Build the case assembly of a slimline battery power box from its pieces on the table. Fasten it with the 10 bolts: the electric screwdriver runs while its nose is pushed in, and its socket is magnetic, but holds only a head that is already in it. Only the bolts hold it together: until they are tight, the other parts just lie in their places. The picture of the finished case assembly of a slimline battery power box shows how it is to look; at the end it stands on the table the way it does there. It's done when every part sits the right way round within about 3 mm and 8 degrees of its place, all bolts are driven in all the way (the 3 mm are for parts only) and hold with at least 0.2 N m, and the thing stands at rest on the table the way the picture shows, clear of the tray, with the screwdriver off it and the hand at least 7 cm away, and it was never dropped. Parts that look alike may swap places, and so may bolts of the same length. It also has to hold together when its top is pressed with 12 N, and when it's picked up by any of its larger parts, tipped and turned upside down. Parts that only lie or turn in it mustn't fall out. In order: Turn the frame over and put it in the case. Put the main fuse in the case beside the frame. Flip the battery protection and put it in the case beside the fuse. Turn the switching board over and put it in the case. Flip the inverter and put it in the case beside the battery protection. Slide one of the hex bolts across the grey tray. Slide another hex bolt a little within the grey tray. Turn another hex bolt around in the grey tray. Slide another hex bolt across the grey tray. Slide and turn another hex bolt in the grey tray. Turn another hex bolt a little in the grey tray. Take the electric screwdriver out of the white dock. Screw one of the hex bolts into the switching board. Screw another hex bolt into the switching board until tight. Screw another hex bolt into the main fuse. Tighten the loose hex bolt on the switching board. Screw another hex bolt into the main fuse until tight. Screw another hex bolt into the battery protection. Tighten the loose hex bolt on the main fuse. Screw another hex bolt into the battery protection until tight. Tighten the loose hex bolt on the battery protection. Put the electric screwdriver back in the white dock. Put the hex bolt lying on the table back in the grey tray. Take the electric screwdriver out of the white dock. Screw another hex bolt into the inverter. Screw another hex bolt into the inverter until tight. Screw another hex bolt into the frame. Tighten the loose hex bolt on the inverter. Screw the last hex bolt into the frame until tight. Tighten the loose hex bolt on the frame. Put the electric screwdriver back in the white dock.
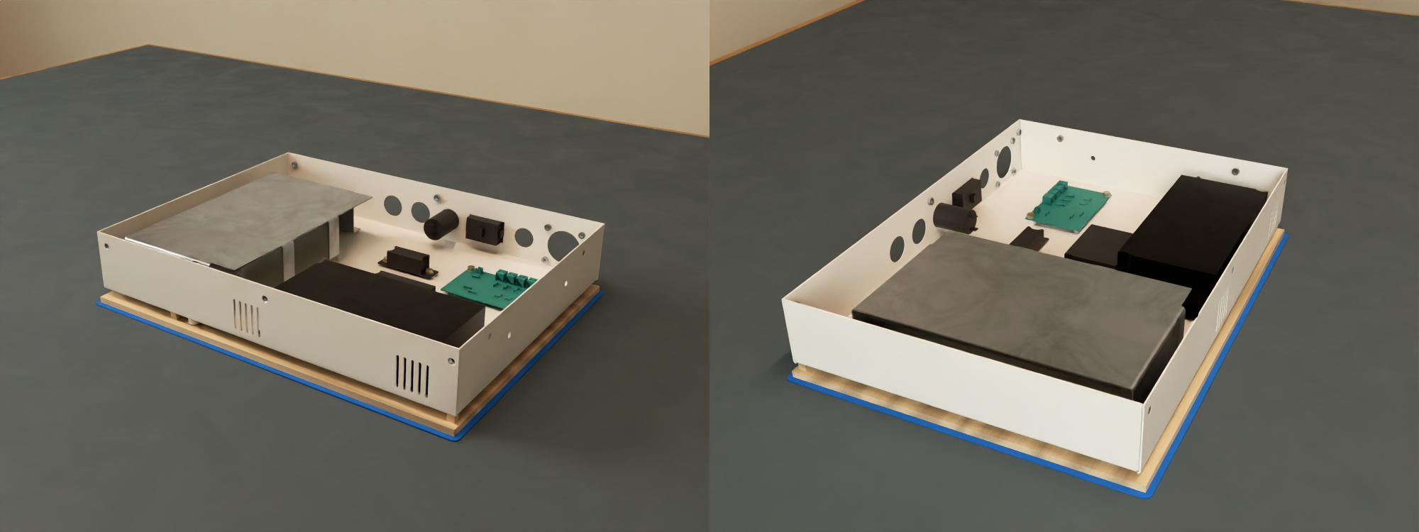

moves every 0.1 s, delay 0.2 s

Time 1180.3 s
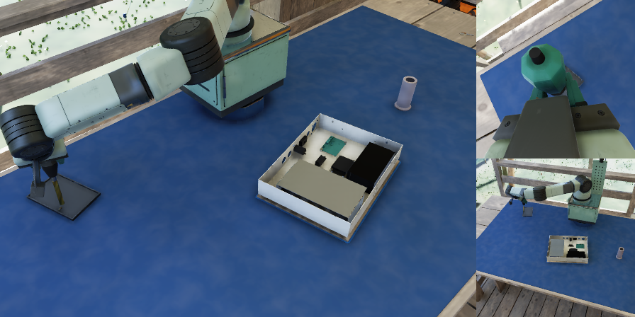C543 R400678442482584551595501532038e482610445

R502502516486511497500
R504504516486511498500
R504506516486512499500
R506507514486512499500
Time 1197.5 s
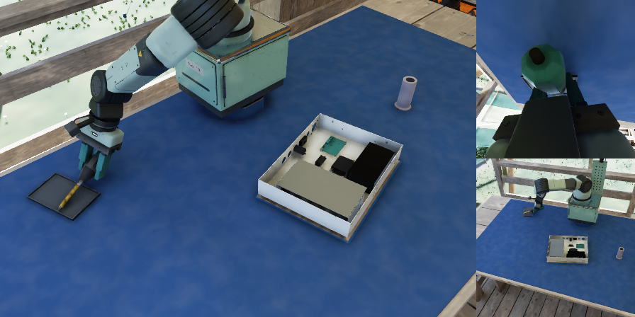C543 R414703456466591477586520452038e491595447

R503499504
R504496507
R505494509
R504495506
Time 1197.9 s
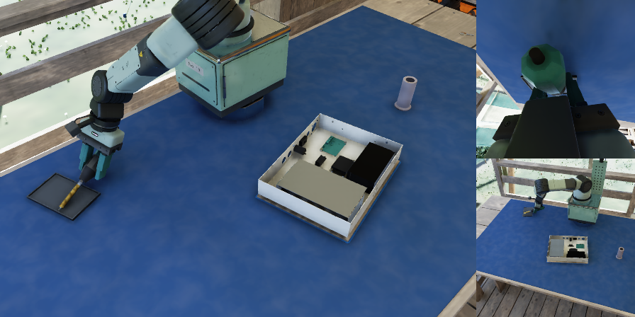C543 R415703457466591477586520453038e491595447

R502497502
hold
hold
hold
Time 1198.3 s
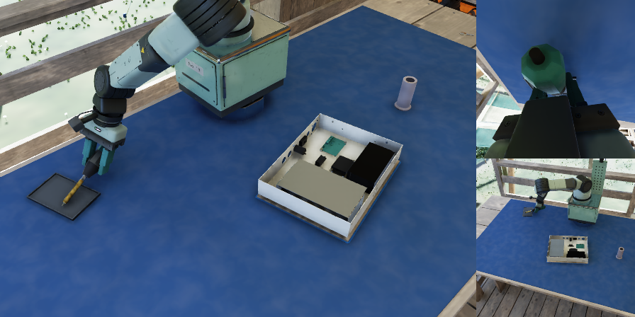C543 R416702459466592478586520453038e492594447

hold
hold
hold
hold
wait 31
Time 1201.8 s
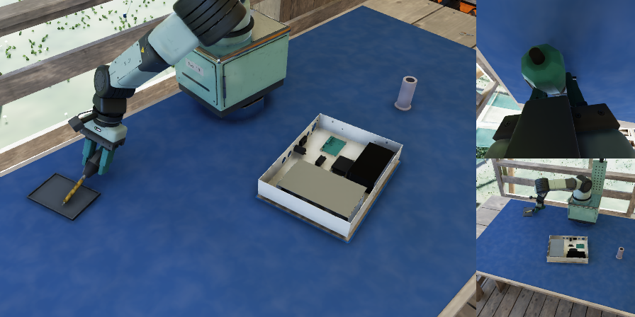C543 R416702459466592478586520453038e492594447

hold
hold
hold
hold
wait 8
